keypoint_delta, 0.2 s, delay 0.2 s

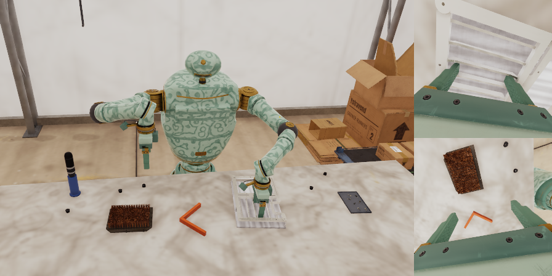R -204 747 1157, 0 100 0, -10 0 99, 110. L 262 978 1146, 0 100 1, -8 -1 100, 94. Base. Camera 1013, 2 49 87, 100 -4 0

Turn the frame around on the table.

R500500500501499501501499501 L515501513453499491543499507 B500500500
